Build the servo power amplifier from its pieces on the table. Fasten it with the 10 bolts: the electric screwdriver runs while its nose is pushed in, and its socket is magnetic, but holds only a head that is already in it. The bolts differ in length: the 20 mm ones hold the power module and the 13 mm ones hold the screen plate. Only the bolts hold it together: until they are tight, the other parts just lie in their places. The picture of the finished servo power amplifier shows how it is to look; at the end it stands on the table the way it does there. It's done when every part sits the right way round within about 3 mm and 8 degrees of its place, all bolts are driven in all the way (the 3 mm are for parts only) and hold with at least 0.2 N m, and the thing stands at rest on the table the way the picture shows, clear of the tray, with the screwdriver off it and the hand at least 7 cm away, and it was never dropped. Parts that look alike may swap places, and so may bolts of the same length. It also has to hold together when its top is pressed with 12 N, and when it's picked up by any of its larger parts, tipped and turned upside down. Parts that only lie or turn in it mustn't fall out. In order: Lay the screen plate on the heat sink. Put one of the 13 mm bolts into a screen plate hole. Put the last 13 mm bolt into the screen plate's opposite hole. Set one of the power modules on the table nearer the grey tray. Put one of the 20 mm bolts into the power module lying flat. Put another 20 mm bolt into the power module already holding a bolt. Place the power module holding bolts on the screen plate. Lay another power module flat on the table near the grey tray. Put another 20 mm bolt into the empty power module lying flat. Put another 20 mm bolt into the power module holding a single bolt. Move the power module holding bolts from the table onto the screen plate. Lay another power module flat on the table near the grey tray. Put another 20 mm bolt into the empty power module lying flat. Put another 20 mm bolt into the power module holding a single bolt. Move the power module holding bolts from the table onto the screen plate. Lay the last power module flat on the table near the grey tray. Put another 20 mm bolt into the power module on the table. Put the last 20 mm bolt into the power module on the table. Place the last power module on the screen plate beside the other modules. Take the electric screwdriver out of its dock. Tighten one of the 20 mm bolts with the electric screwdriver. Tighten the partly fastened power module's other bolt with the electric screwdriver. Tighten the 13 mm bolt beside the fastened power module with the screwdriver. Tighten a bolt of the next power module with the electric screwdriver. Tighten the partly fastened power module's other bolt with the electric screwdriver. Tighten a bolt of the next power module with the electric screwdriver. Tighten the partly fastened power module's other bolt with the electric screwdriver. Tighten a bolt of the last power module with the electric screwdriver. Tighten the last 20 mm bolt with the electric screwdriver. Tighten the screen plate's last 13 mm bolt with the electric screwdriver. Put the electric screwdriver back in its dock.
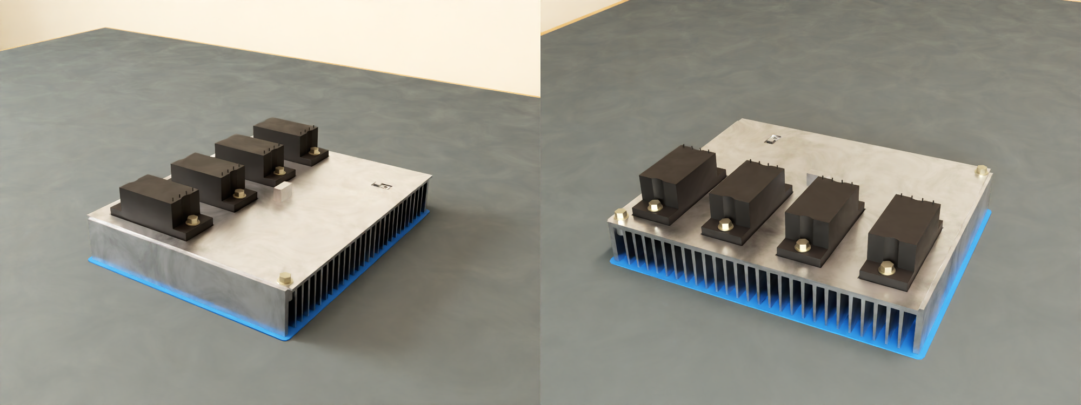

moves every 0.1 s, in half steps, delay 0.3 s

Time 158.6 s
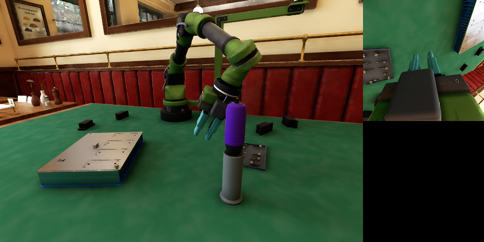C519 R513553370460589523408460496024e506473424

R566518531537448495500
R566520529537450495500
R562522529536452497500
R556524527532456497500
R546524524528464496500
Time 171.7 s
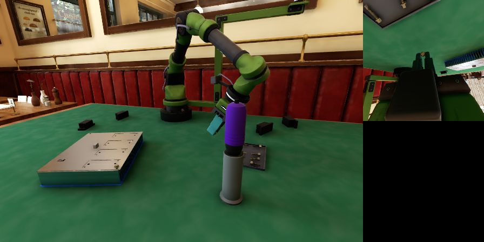C519 R519558391463586535437504423011e502468426

R408488527482526480500
R408486525478526480500
R406486522476528480500
R404486518473528482500
R402486516471530486500
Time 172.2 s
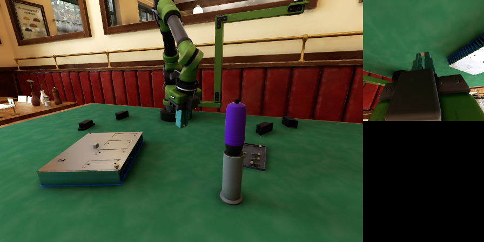C519 R494554398488596526422507438011e482452443

R403488514469530487500
R401492510469530489500
R397494506469530491500
R393496503468528493500
R393498503470528498500
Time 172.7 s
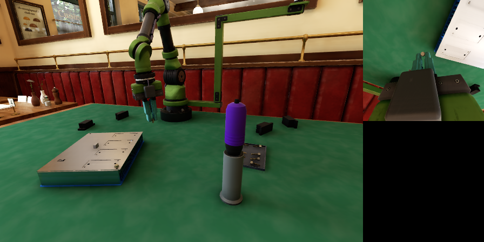C519 R467550404508600500409507460011e476445463

R395500506470528500500
R395500506472526502500
R393504505474524504500
R397506508476522504500
R409508511478518504500
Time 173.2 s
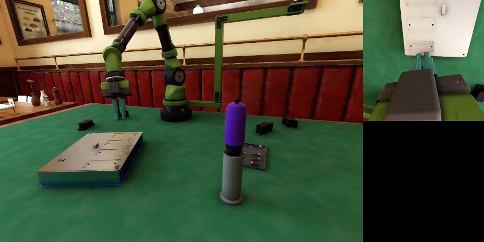C519 R439550405510594468401505484011e470444469

R431508510484514505500
R455508506490510503500
R476506504496506502500
R492502501
hold
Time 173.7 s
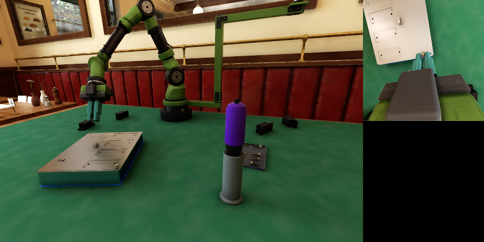C519 R414551407499585448400500502011e458448471

hold
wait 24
R500502500
R500506500
R500514498
R498526498
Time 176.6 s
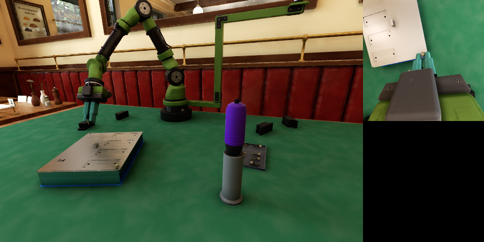C519 R411552408497584447400500505011e456449472

R496532500
R496530500
R498524500
R500514500
R502506500
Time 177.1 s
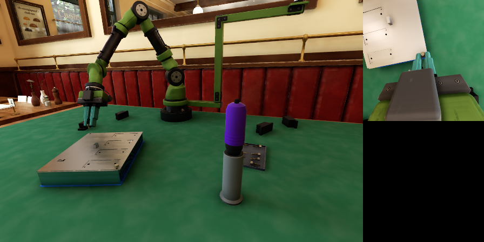C519 R410557407497584447400500505011e452451471

R500504500
hold
hold
hold
hold
